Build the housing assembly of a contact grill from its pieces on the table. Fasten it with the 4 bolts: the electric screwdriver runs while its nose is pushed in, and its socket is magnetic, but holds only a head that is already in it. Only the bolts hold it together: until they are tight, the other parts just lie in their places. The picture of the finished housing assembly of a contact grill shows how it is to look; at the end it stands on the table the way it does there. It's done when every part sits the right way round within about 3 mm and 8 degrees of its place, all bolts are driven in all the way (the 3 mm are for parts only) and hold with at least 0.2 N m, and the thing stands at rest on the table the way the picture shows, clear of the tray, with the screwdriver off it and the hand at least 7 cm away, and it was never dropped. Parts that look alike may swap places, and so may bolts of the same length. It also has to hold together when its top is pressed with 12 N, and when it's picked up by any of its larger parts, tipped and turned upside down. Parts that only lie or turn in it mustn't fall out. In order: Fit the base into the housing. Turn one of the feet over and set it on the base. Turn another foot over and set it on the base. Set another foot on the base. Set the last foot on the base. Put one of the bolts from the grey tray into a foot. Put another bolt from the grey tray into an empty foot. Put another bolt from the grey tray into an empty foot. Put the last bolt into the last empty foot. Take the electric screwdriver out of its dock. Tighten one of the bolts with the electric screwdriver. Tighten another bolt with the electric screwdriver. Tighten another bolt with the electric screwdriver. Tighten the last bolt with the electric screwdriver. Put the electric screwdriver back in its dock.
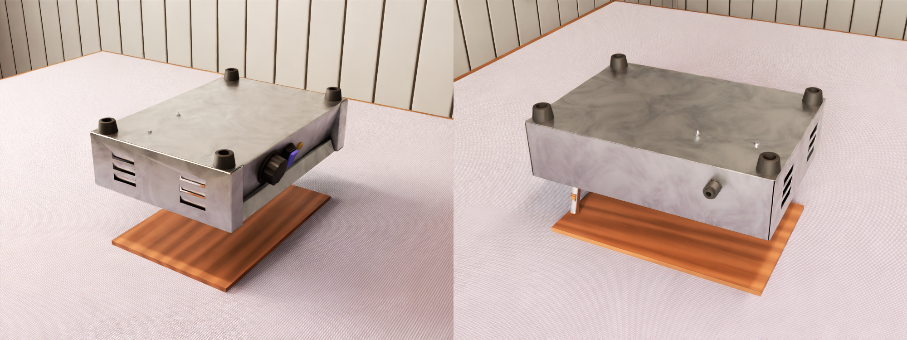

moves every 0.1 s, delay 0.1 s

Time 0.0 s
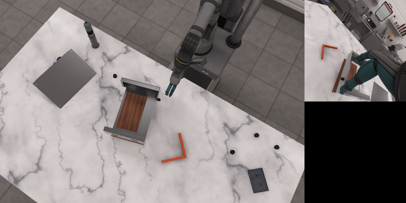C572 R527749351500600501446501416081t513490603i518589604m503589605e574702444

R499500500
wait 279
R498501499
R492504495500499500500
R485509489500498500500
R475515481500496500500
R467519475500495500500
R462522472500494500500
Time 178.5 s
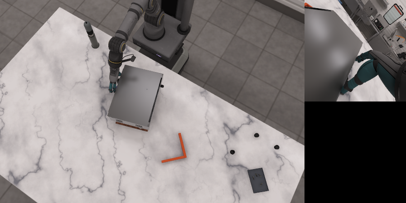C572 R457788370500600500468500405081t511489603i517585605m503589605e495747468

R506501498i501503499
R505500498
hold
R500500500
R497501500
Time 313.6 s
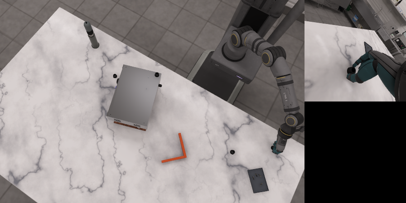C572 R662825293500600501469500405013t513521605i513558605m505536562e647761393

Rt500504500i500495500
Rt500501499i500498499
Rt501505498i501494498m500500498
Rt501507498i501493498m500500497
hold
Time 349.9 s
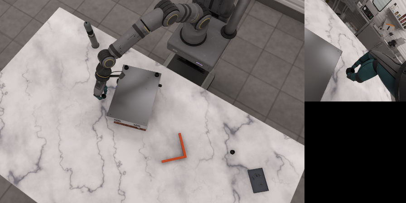C572 R443776347501600501446501416009t513523605i513551606m505537554e517711416

R517498457
R514501464
R509504476
R504506488
hold
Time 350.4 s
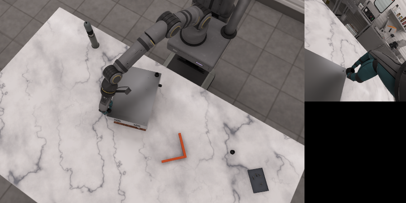C572 R450777331501600501446501416009t513523605i513551606m505537554e519717407

hold
hold
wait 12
Rt500507498
hold
hold
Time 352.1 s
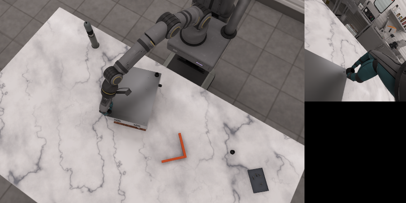C572 R450777330500600500446501416009t513523604i513551606m505537554e519718406

Rt500508498
hold
R501502500
R501508498
R502513497
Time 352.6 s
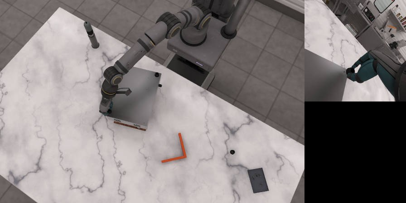C572 R450778330500600500446501416009t513523604i513551606m505537554e519718406

R502515496
R501514497
R501511499
R500507500
hold
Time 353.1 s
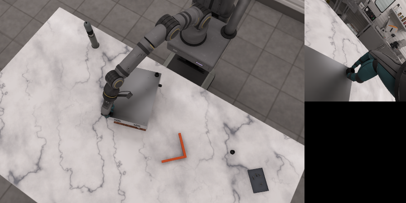C572 R451784329500600501446501416009t513523604i513551606m505537554e518720405

R500501500
hold
hold
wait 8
R499500500
hold
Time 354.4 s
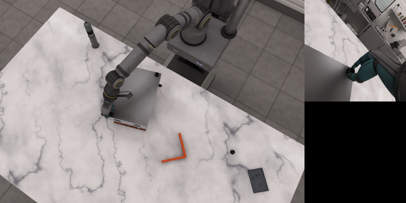C572 R451784329500600500446501416009t513523604i513551606m505537554e518720405

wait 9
Rt501506499i501494498
Rt500502500i500498500
Rt500499500i500501500
Rt500499500i500502500
Rt500498500i500502500
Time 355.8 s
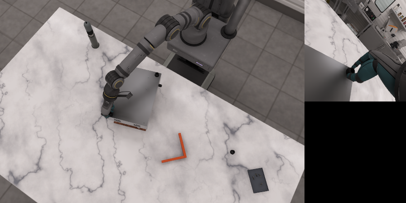C572 R451784329500600500446501416010t513521605i513552606m505537554e518720405

Rt500498500i500503500
Rt500495500i500507500m500500501
R500500500t500492500i500511500m500501503
Rt500495500m500500504
Rt500498500i500505500m500500505
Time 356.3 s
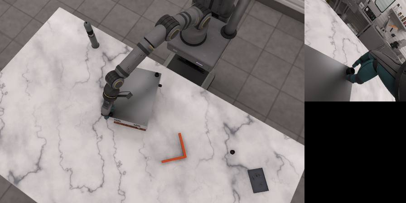C572 R451785329500600501446501416019t513517605i513559606m505537555e518720405

Rm500500504
Rt500501500m500499504
hold
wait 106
R501500501
R502500503
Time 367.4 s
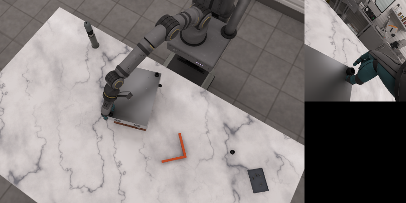C572 R451785329500600501446501416022t513515605i513564606m505536562e518720405

R503500504
R503500505
R502500504
R501500503
R501499502
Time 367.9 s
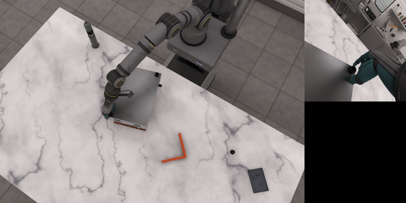C572 R452785330500600500446500416022t513515605i513564606m505536562e519718406

R501499502
hold
hold
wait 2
R499499498
R498499497
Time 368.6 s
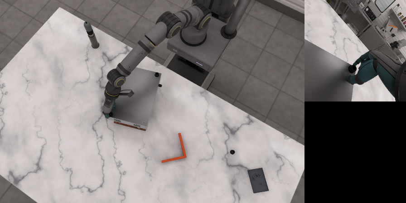C572 R452785331500600500446501416022t513515605i513564606m505536562e519717406

R497499496
R498499498
hold
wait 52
R500500501
R501500502
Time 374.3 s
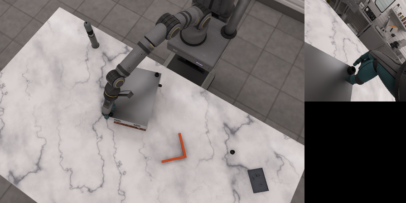C572 R451785330500600501446501416022t513515605i513564606m505536562e518719406

R502500503
R502500503
hold
R501499502
hold
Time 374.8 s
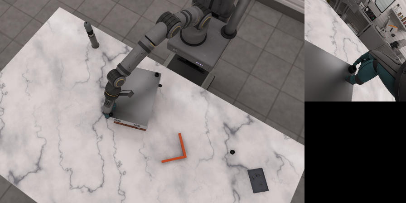C572 R452785331500600500446501416022t513515605i513564606m505536562e519718406

R501499502
hold
R501500502
hold
hold
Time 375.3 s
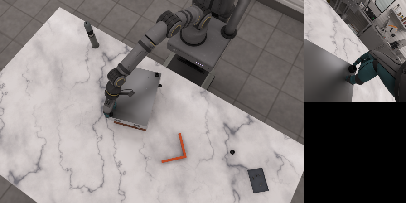C572 R453785331500600500446501416022t513515605i513564606m505536562e519717407

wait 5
R499499500
R499499499
R498499498
R498499497
R498499497
hold
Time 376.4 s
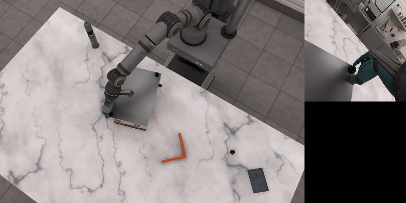C572 R452784331500600500446501416022t513515605i513564606m505536562e519717406

hold
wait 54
R500497500
R500492500
R505487499
R514484497500498500500
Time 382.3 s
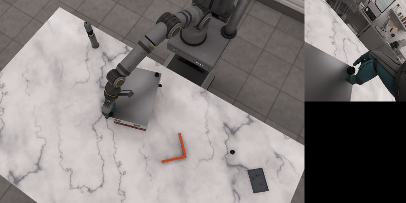C572 R452783330500600501446501416022t513515605i513564606m505536562e519718406

R528486492500496500500
R542491488500494500500i500499500
R551496485500492500500
R555498485501492500500
R555498485501492500500
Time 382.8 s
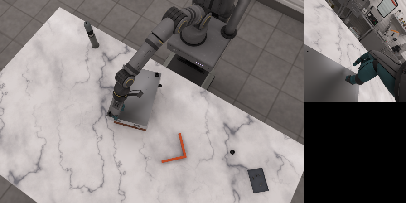C572 R463779327500600500450500413022t513515605i513564606m505536562e526710407

R555499485500492500500t500501500
R555499485500491499500
R555499485500491499500
R555498484500492499500
R555498484500492500500
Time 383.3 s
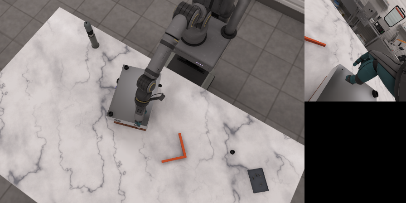C572 R491778319500600501464501407021t513516605i513563606m505536562e536704408

R556499485500492500500
R556498486500492500500
R555498486500492500500
R554498485500491500500
R554499485500491499500
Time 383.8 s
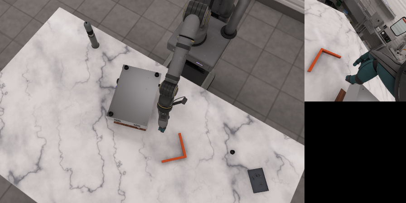C572 R517777312499600500476500403021t513516605i513563606m505536562e545701407

R555499485500492499500
R555499485500492500500
R554498485500492500500
R554498485500492500500
R554498485500492500500
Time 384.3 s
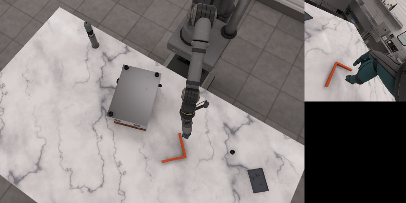C572 R542777305499600501489501401021t513516605i513563606m505536562e553701404

R554498485500492500500
R554498485500491499500
R554498485500491499500
R555498486500492500500
R555498486499492500500
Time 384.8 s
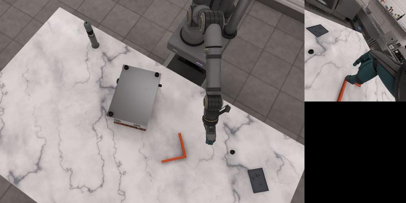C572 R567776298500600501502501400021t513516605i513563606m505536562e561706399

R555497486499492500500
R554497485500492499500
R554497485500492500500
R547498487500493500500
R537499490499494500500
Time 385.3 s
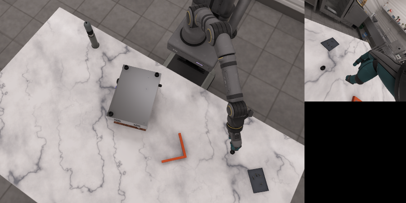C572 R591775292499600501514501401021t513516605i513563606m505536562e570715392

R523499494499496499500
R511499497
hold
hold
hold
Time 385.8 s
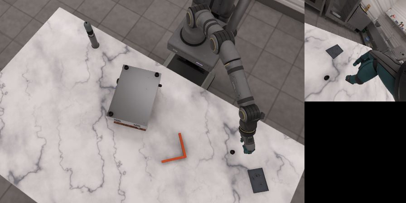C572 R604775288500600501521501402021t513516605i513563606m505536562e574722388

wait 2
R499502500
R499507500e503509500
R499514500e503516500
R499521501e502524501
R499526501e500528500
R499532501e500534500
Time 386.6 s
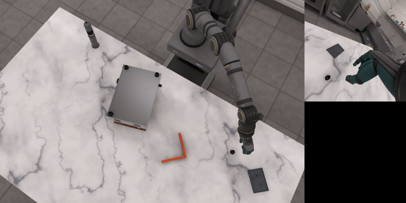C572 R604780288500600501521501402021t513516605i513563606m505536562e575727388

R499536500e500539500
R499539500e500543500
R499540501e499546501
R498539502e499548503
R498538502e499550504
